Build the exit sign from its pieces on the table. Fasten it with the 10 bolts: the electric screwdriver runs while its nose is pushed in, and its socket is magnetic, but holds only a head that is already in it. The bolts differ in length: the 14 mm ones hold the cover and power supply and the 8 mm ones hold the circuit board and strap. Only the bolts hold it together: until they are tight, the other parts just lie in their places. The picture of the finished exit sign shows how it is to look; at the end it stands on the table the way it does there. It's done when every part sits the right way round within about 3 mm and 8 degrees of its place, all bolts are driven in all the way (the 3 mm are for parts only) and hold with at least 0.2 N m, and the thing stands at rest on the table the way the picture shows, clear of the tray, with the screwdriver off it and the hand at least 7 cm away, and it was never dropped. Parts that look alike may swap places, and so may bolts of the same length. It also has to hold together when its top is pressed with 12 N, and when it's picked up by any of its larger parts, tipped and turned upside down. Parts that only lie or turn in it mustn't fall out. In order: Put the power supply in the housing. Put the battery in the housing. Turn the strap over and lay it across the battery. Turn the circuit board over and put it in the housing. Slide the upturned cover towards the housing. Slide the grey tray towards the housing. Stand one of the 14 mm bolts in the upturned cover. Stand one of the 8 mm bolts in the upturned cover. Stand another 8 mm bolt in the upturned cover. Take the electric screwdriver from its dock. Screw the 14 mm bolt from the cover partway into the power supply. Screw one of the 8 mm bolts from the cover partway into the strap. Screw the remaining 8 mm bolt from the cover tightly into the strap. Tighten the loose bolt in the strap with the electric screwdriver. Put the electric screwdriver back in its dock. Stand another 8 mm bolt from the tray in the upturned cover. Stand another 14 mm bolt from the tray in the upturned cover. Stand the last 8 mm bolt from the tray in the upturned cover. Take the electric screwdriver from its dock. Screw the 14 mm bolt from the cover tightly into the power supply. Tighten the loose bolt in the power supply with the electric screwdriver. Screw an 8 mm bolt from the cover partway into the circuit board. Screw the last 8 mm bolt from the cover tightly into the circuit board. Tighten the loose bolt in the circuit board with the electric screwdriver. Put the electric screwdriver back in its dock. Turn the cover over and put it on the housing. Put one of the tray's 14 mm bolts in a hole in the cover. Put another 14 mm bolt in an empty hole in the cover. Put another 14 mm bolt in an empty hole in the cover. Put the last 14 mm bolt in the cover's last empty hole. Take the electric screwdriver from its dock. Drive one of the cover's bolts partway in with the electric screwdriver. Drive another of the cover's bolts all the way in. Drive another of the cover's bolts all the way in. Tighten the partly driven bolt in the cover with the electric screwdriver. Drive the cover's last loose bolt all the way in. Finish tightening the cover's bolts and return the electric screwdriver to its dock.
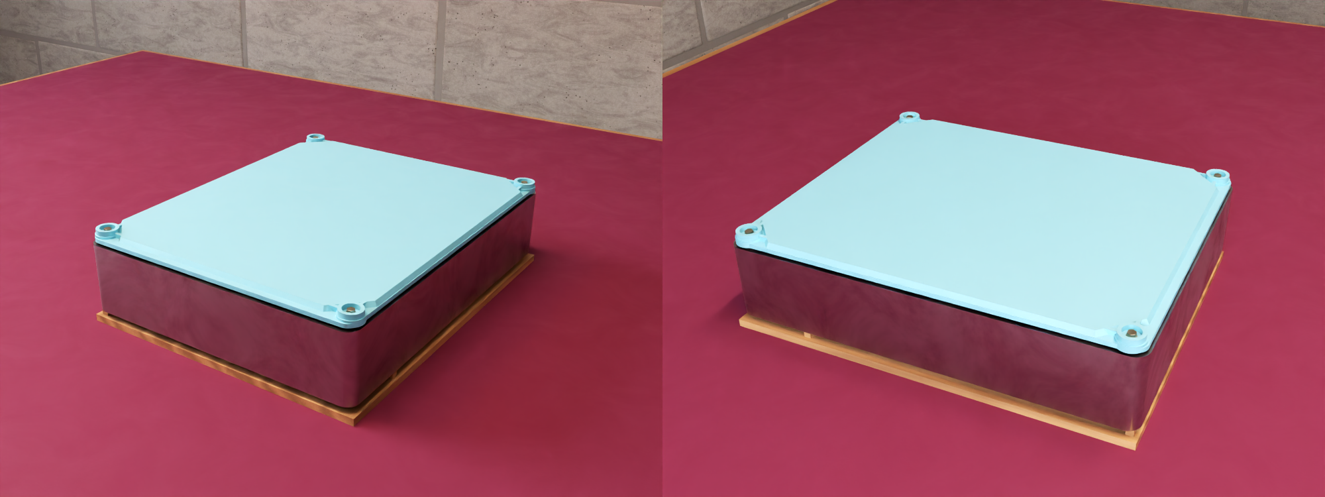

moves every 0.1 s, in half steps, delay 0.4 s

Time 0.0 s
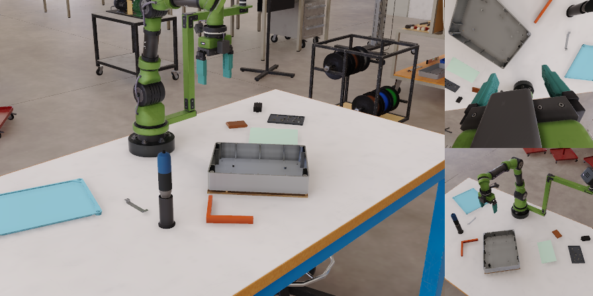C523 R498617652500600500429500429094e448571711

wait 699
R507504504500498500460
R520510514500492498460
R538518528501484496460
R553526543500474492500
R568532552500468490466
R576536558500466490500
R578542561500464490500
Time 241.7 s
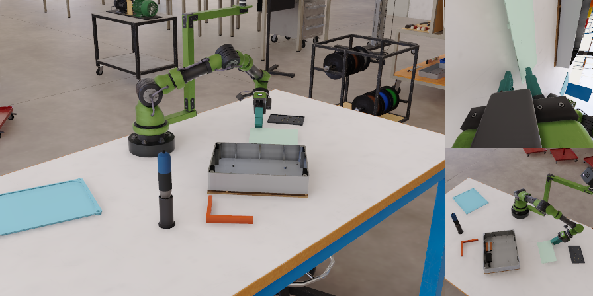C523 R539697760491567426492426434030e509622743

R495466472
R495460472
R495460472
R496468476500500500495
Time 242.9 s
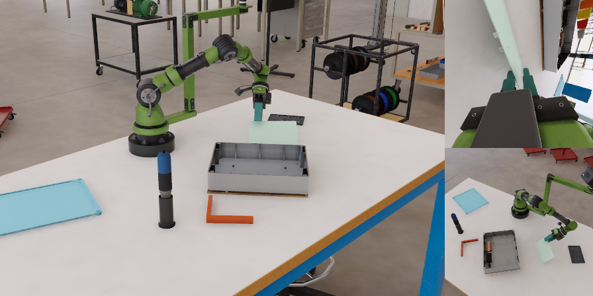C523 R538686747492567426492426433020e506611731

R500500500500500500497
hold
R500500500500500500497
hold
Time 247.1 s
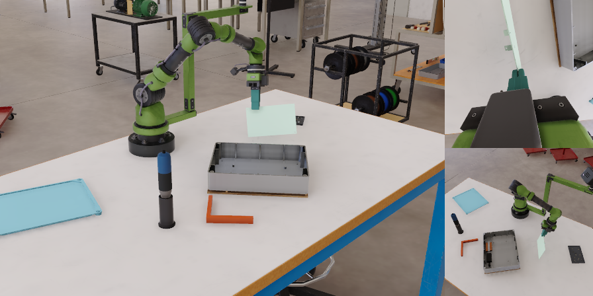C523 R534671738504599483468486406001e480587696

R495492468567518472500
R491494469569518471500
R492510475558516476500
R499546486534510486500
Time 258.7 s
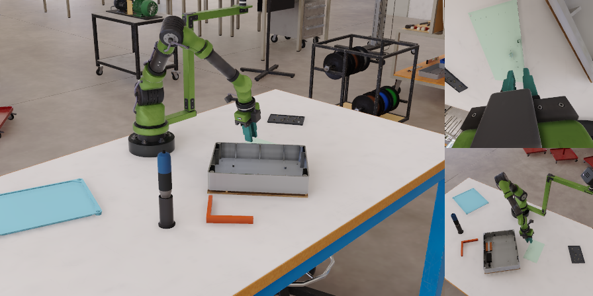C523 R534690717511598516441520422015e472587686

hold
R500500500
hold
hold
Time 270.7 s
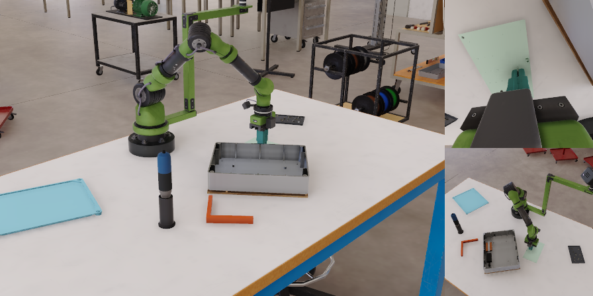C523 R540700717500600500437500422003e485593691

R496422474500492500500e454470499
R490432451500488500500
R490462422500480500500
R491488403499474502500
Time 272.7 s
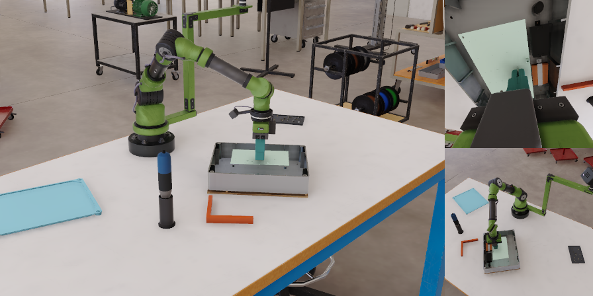C523 R534685652499600499491499400003e465597668

hold
hold
hold
hold
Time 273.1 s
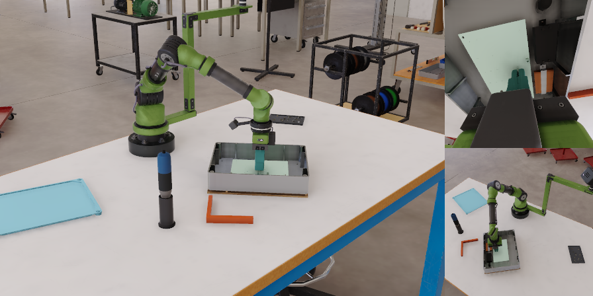C523 R534691652499600499491499400003e466599667

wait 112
R498504500
R497510503
R497514503
R497514503
R498510500
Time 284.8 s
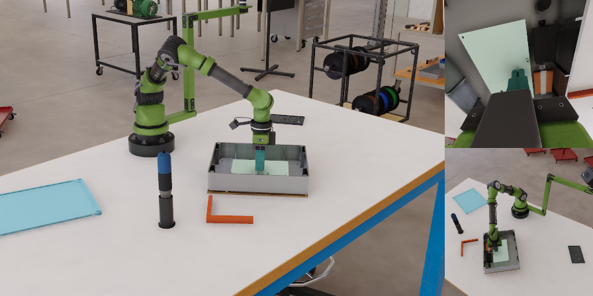C523 R534691652499600499491499400003e466599667

hold
hold
hold
hold
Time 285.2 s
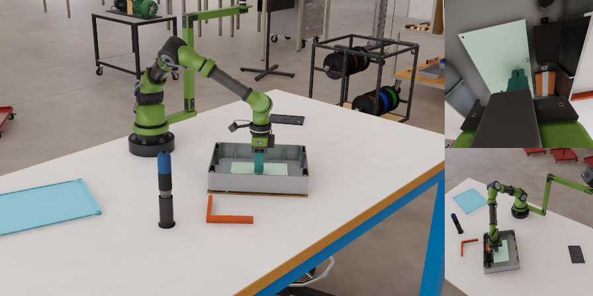C523 R533694652499600499491499400003e466599666

hold
R500502502
R499504502
hold
R498502499
hold
R500500500
hold
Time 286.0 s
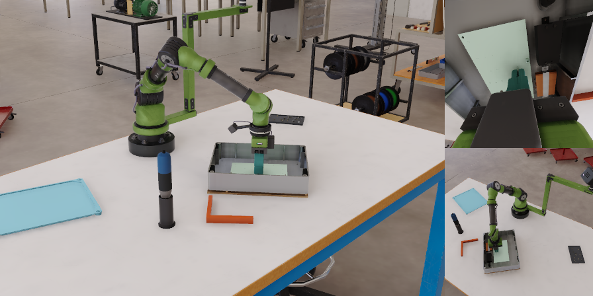C523 R533694652499600499491499400003e466599666

hold
hold
hold
R500502502
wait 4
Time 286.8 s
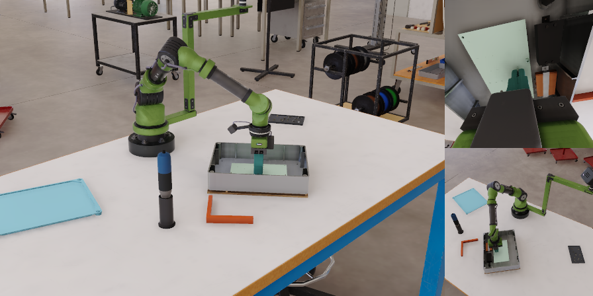C523 R533694652499600499491499400003e466599666

hold
hold
R500502498
hold
R500504498
hold
R500500500
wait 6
R500500500500500500515
R500500500500500500509
hold
hold
hold
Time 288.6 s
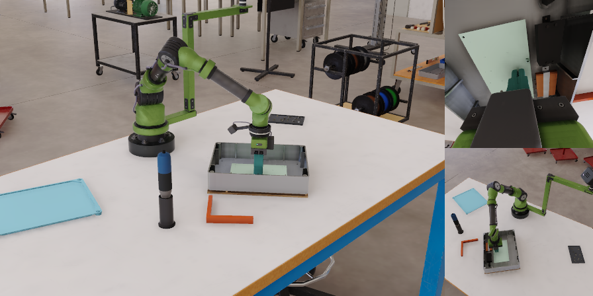C523 R533695652499600499491499400003e466600666

hold
hold
hold
hold
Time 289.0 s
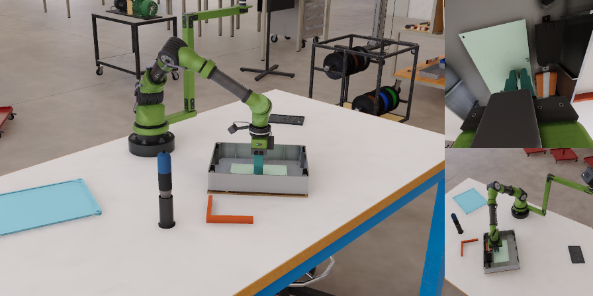C523 R533695652499600499491499400012e466600666

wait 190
R500490500
R500476500
R500456500
R500442502500500500524
R496440499500502500500
R489448490500506500500
R467468475500516500500
R442490456500528500500
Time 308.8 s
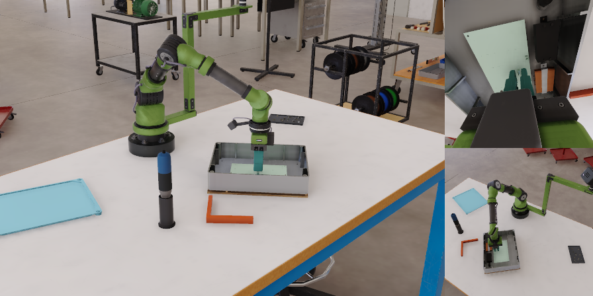C523 R533688652499600499491499400012e465596669

R426500442500536500500e451490493
R420500433502540500500
R418500431502540500500
R418500433500540500500
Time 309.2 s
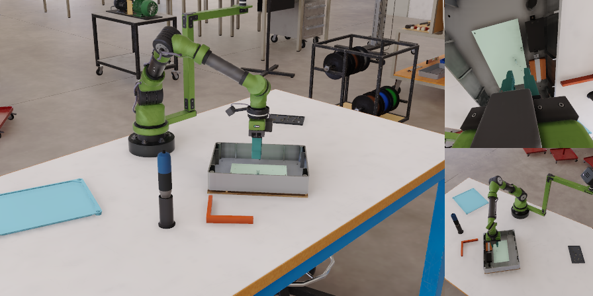C523 R528679649499600499483499402036e459591672

R422500432498542500500
R426502429500542500500
R421502428500540500500
R416500432500542502500e466508488
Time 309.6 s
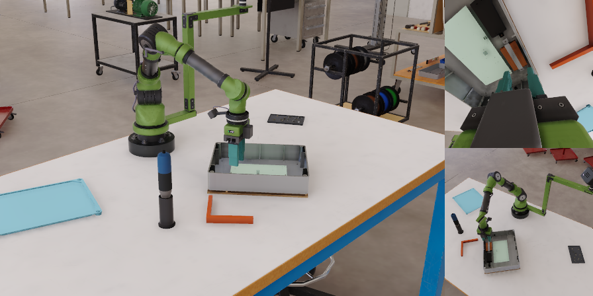C523 R510679634500600500455500411036e448589671

R411500439500542502500
R409500448500542500500
R405502457500540500500
R401502464498540500500e478492509
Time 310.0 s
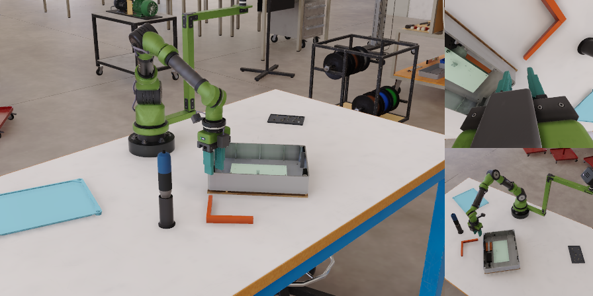C523 R493679619500600500429500429036e442590669

R397500473498540500500e488486517
R394496480500540500500e496484519
R396496486500540500500e502486516
R398496487500540500500e498492511
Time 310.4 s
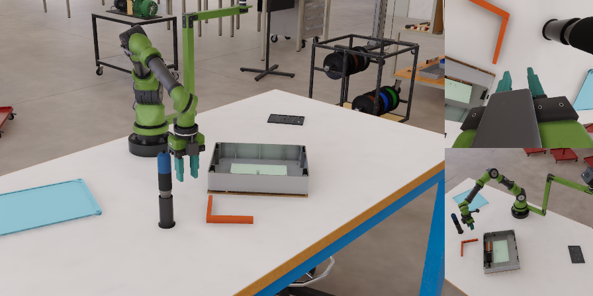C523 R473679608500600500411500454036e435590669

R398498487500540500500e493498504
R395500484500540502500e493504498
R394502486500538502500e492508492
R394504488500538500500e489512488
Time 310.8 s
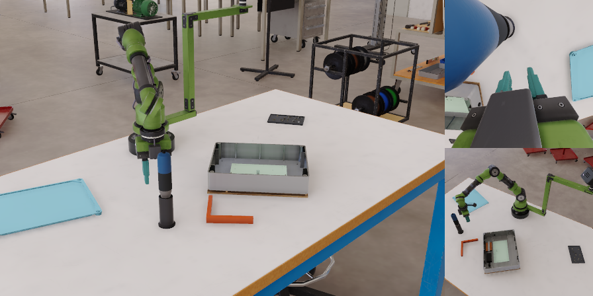C523 R450679604500600500401500483036e434587673

R405520488500536500500
R420540490500530500500e489526472
R451558493498518500500
R485568495499506502500
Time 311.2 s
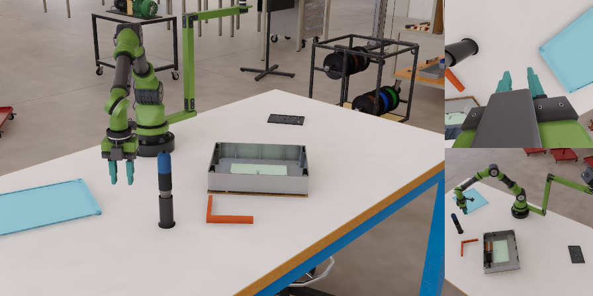C523 R428679601500600500401500513036e432589671

R500560498500502502500
R500540500
R500520500
hold
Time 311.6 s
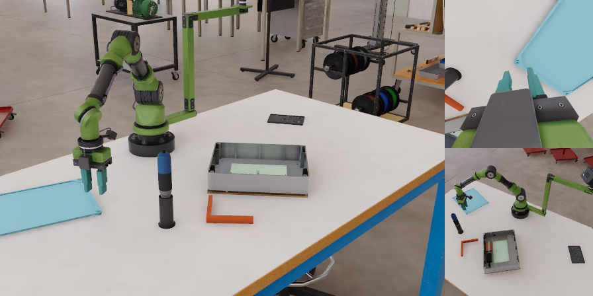C523 R413688599500600500405500531036e430594665

hold
R500500500
hold
hold
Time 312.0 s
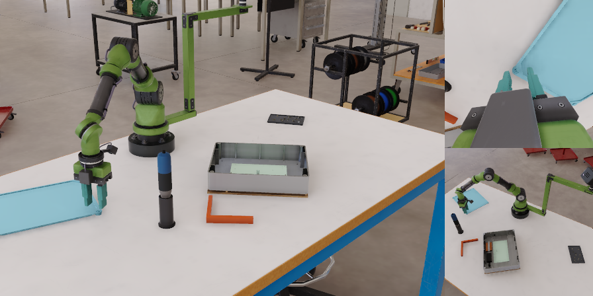C523 R413696599499600500405499532036e430597663

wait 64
R500502500
R502508500
R502516500
R502518501
R501518504
R500514502
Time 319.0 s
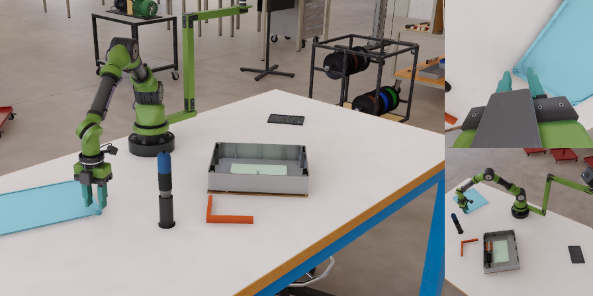C523 R413696599499600500405499532036e430597663

R500510500
R500506500
hold
hold
